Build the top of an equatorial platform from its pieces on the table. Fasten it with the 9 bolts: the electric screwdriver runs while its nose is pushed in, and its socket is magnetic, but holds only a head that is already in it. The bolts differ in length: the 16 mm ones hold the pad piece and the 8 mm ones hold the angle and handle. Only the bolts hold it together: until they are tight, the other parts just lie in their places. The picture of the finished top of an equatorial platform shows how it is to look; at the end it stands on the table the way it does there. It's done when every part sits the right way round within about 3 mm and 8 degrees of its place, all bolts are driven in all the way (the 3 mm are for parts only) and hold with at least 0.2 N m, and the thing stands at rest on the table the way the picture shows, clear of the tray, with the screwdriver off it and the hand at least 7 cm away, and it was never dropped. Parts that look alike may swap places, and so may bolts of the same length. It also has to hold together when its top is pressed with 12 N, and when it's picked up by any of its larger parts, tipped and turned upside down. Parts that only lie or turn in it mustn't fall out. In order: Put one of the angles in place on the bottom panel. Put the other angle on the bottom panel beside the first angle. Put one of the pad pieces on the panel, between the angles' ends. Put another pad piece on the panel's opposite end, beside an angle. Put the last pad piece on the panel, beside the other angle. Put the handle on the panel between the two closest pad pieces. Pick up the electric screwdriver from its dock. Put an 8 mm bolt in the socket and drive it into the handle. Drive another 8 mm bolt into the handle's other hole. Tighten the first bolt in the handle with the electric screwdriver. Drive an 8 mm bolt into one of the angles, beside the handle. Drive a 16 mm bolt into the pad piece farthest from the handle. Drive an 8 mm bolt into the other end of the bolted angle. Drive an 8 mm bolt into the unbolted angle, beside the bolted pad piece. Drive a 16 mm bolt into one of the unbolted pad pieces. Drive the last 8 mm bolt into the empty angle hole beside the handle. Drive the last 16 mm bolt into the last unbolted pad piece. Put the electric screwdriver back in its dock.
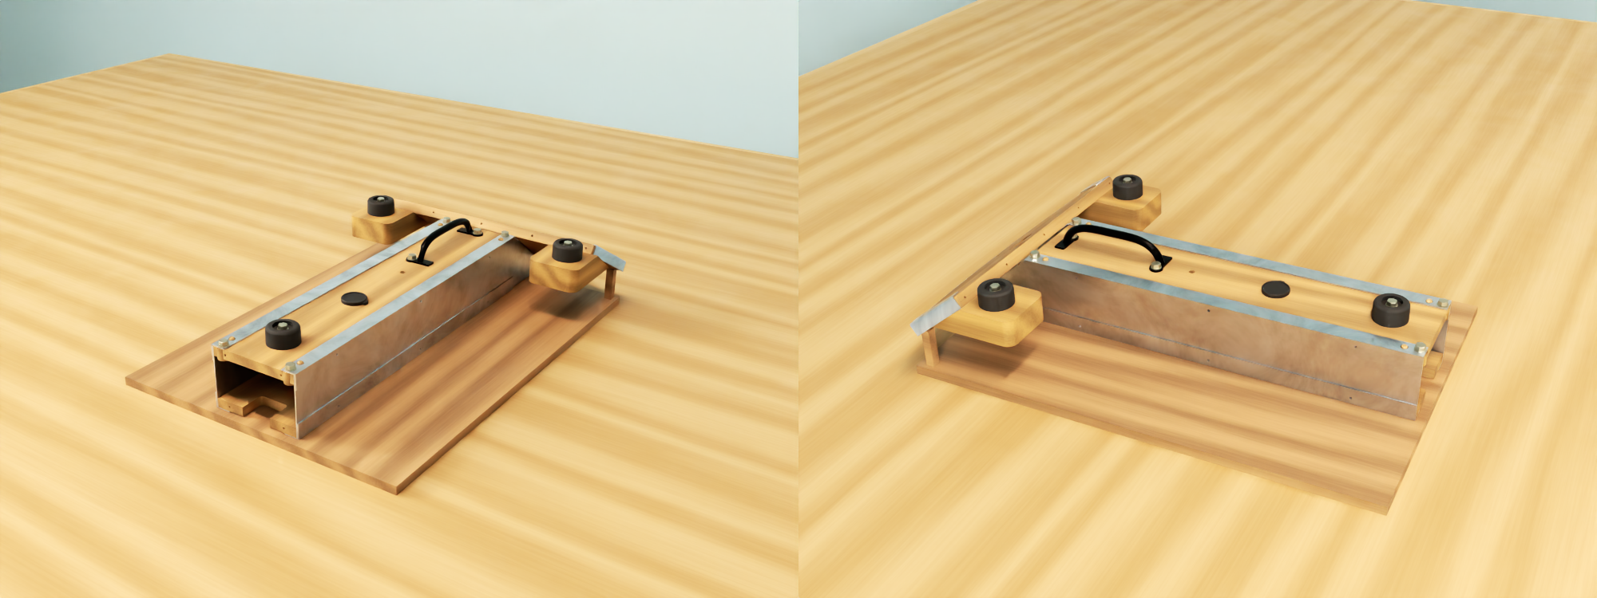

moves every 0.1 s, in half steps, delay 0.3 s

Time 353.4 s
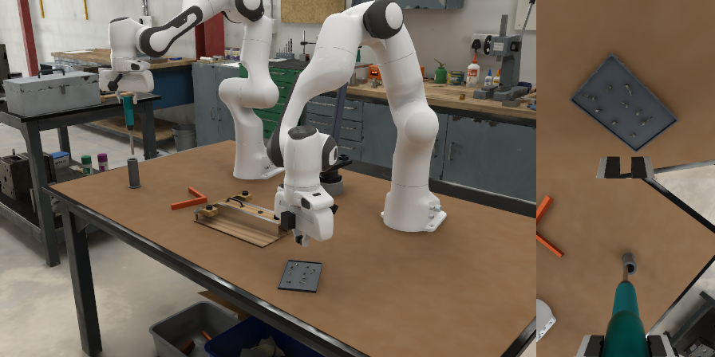C519 R372589721500600500403500523035e476508776 L516648549500600500554500416009e564519620

R558496418500486500500
R561498418498486499500
R562496416498486499500
R563494417498486499500
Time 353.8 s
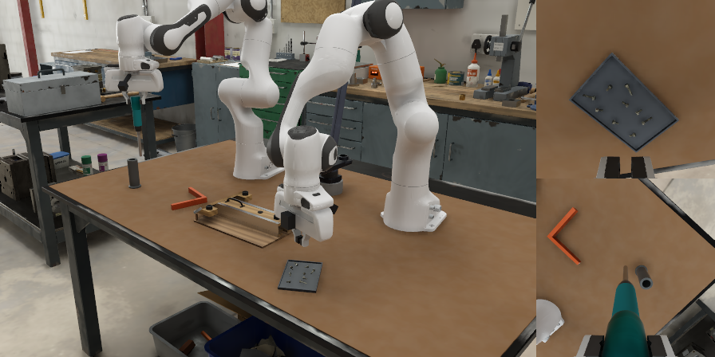C519 R384587704500600500401500514035e477508776 L516648549500600500554500416009e564519620

R565492416500486500500
R564492413500486500500
R562494413500484500500
R562496416498484499500
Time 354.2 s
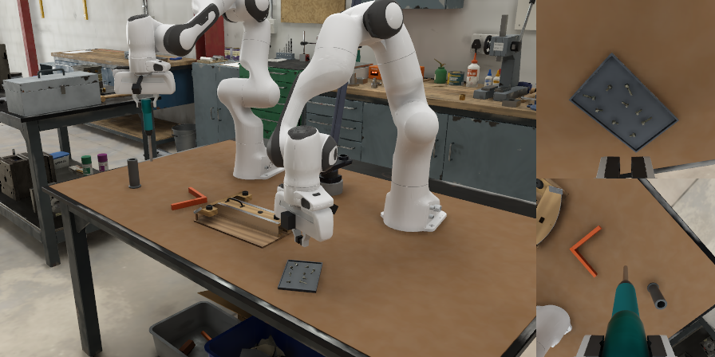C519 R396587689500600500400500505035e477508775 L516648549500600500554500416009e564519620

R562496416498486499500
R565496416498486499500
R565498416500486500500
R565496416500486500500
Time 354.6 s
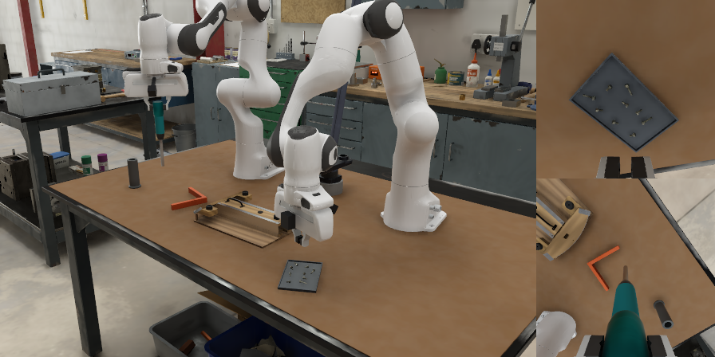C519 R411586669500600500400500493035e475507767 L516648549500600500554500416009e564519620

R562496416500486500500
R562494416497486500500
R559496416497486500500
R559496416500486500500
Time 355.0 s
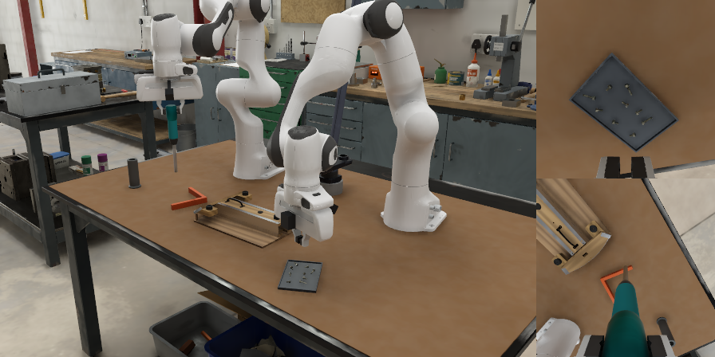C519 R425585651501600501402501482035e474507757 L516648549500600500554500416009e564519620

R559496416500486500500
R562496416500486500500
R560496415500486500500
R560498415498486499500
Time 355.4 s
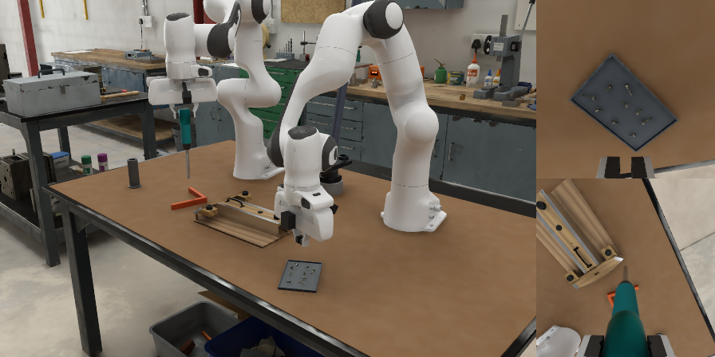C519 R438585633500600500404501472035e473508745 L516648549500600500554500416009e564519620

R561498418497486500500
R562496416497486500500
R562496413500486500500
R557496420500486500500
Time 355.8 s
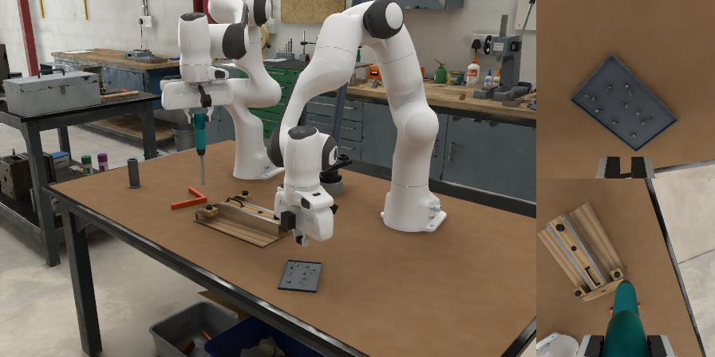C519 R450584615501600500407501463035e474511731 L516648549500600500554500416009e564519620

R553496430498488499500e515532442
R542494444497490500500
R528498461499494502500
R516500477499496502500
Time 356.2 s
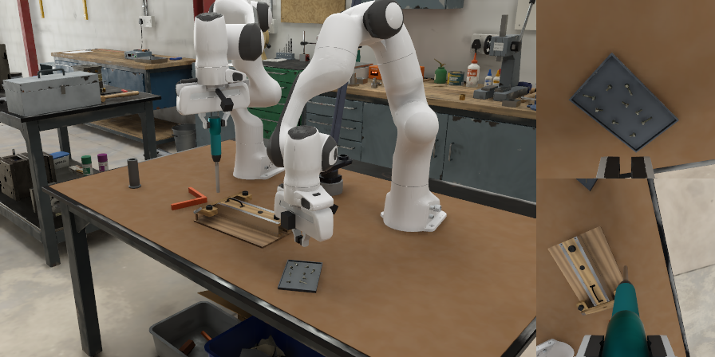C519 R462584600501600501411501454035e474516720 L516648549500600500554500416009e564519620

hold
R503496497
hold
R500498500
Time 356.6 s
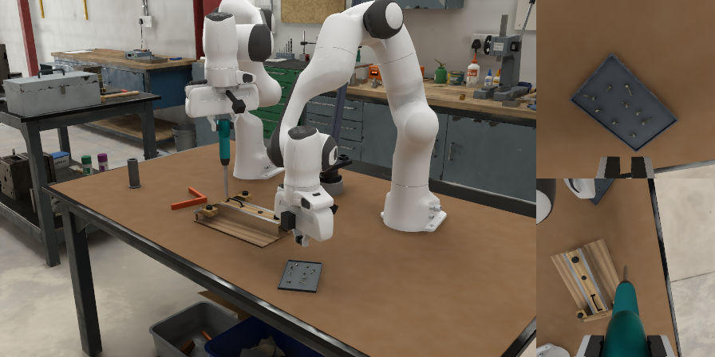C519 R467584593500600500413500450035e477521712 L516648549500600500554500416009e564519620

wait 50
L502500501500498500500
L505502504500494500500
L512506507500482500500
L520510514500464500500
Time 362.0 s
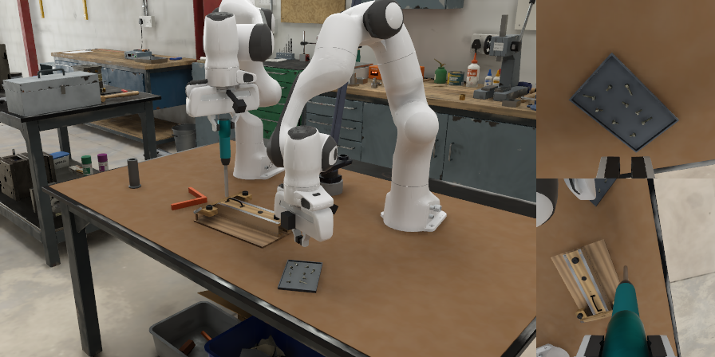C519 R467584593500600500413500450035e477521712 L516648549500600500554500416009e564519620

L530514520500448500500
L538520526500434500500
L543524530500426500500e497500519
L544524531500422500500
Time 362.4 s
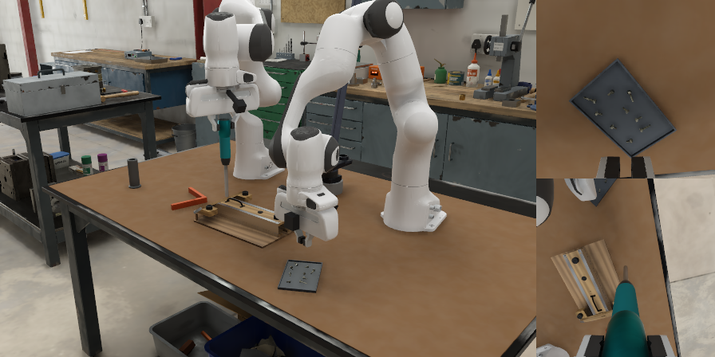C519 R467584593500600500413500450035e477521712 L519650551500600500569500428009e564518622

L539522525500420500500
L529522511500420500500
L513522497501422498500e464522515
L494522479501422498500
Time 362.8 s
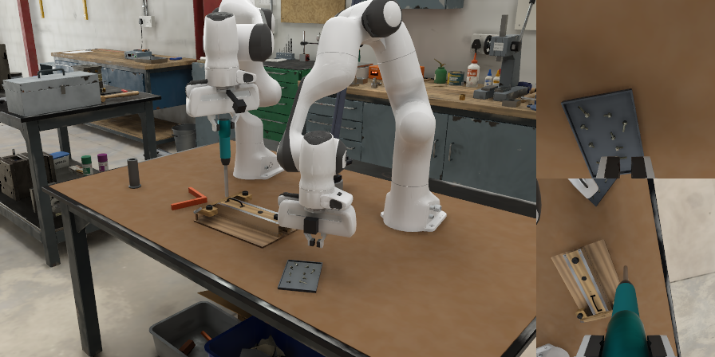C519 R467584593500600500413500450035e477521712 L528654557500600500595500468009e564518624

L477522465500422500500
L470524454500420500500
L466524453500422500500
L467522455500428500500
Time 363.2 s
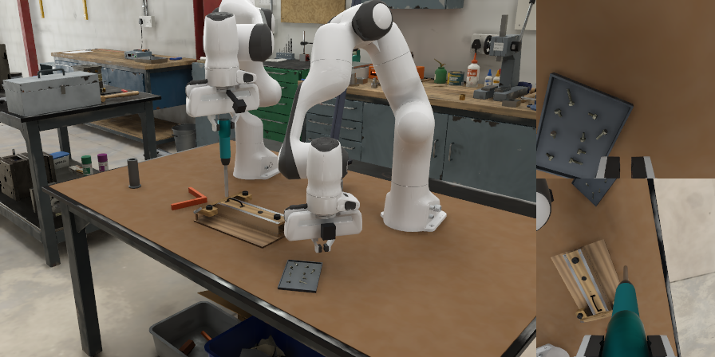C519 R467584593500600500413500450035e477521712 L530659556500600500594500534009e555524627

L472518461500440500500e460544498
L482512472500456500500
L487508484499472502500
L492502494499486502500
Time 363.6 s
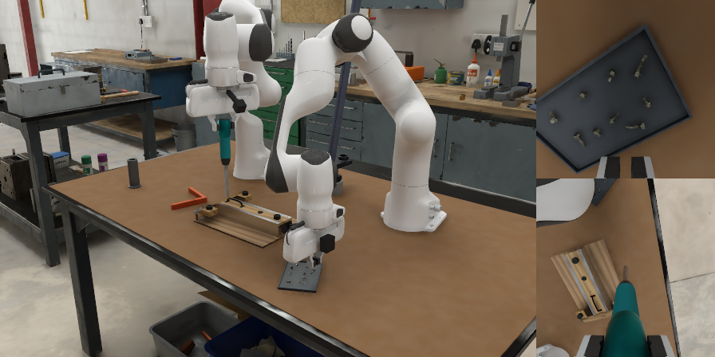C519 R467584593500600500413500450035e477521712 L524664548501600500566499575009e546532627

hold
L498500499
hold
hold
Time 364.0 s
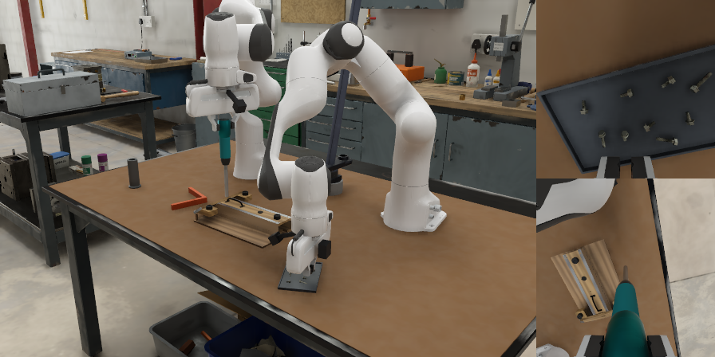C519 R467584593500600500413500450035e477521712 L521665544501600500545500589009e542537627

hold
hold
hold
hold
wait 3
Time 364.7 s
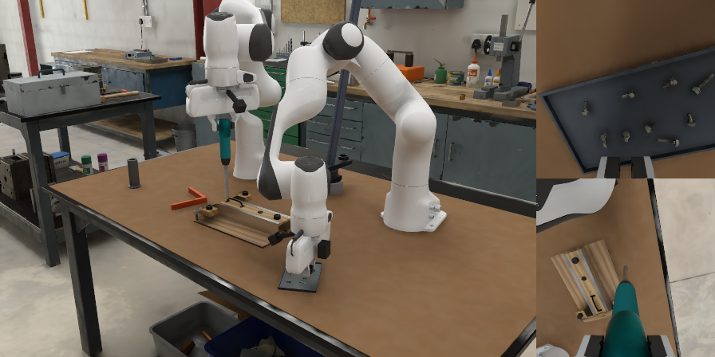C519 R467584593500600500413500450035e477521712 L521666543501600500546500589009e542537627

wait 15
L500502500
L503508500500498500500
L503514500500496500500
L502520501500494500500
L500518500
L502512501502498501500
L500506500
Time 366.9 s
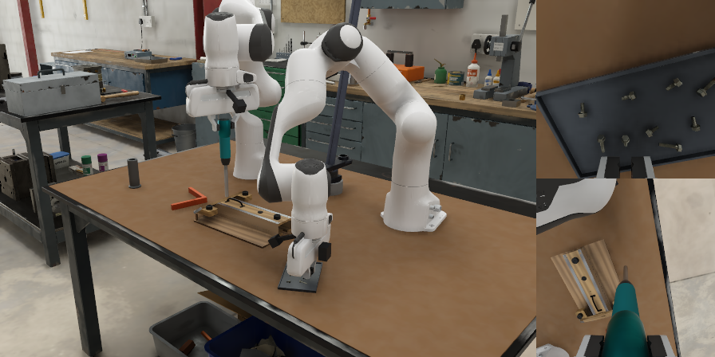C519 R467584593500600500413500450035e477521712 L521668544501600500543500590009e540539626

hold
hold
hold
hold
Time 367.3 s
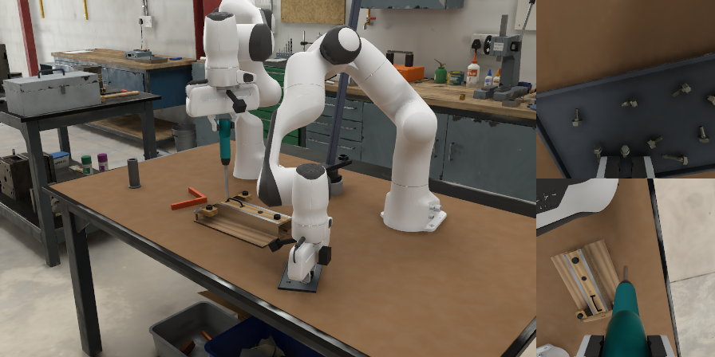C519 R467584593500600500413500450035e477521712 L521670544500600501542499591009e540540625

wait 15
L500502500
hold
L500502500
hold
hold
hold
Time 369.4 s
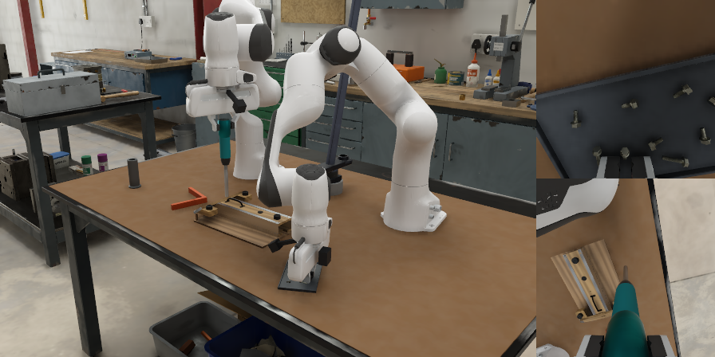C519 R467584593500600500413500450035e477521712 L521670544500600501542499591009e540540625

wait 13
L500500500500500500491
hold
hold
hold
hold
hold
hold
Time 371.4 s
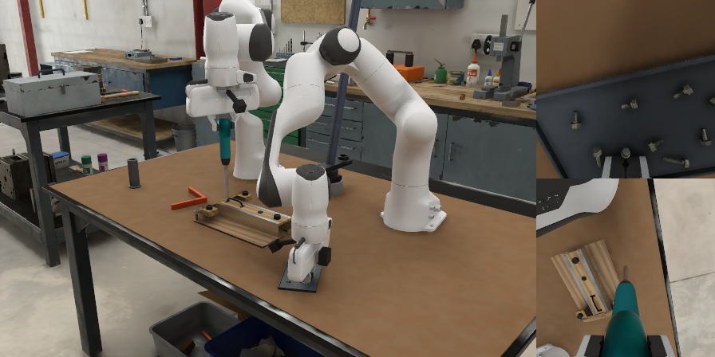C519 R467584593500600500413500450035e477521712 L521671544500600501542499591002e540540625

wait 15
L500498500
L500496500
L498488499
L498478499
L498460499
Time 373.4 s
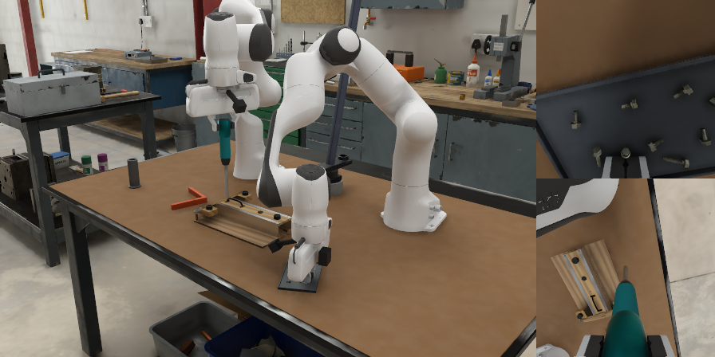C519 R467584593500600500413500450035e477521712 L521670544500600501542499591002e540540625

L500444500e525466520
L499428502502500501500
L499418502
L492420506506504505500
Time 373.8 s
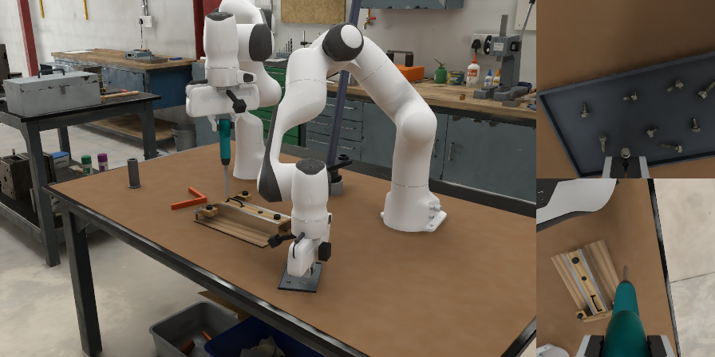C519 R467584593500600500413500450035e477521712 L521666543500600501542499591002e542537626

L480430517510508513500
L460450532519514524500e554458485
L440468547529522534500
L423482558538528545500
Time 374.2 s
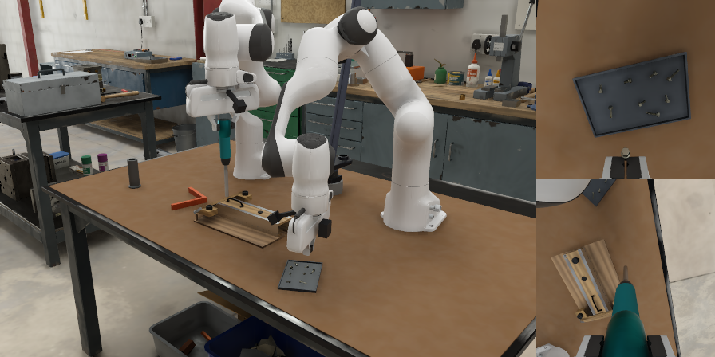C519 R467584593500600500413500450035e477521712 L520649544498600502544499590002e552527630

L414486566545530553500e507500457
L407488574549530557500
L405488577552532556500
R500498500 L407488574555530556500
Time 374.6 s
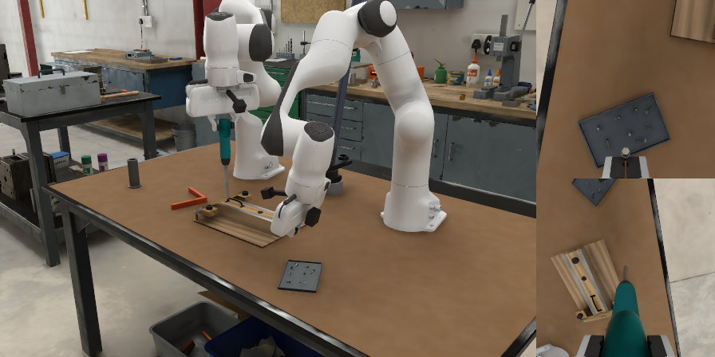C519 R467584593500600500413500450035e477521712 L506642555473592527560494580002e561520622

L410490574556528554500
R500498500501500498500 L420494568551524548500e446564452
L432498563542518537500
L447500555529512524500
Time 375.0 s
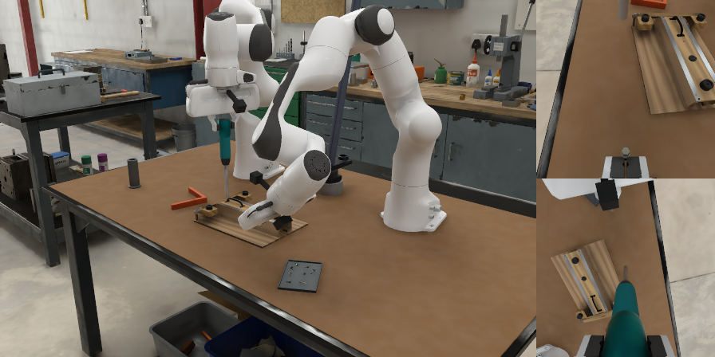C519 R467584593500600500413500450035e477521712 L489640569455566561577494563002e556525615

L463500542515506513500
L479500529506502505500
L489500517
hold
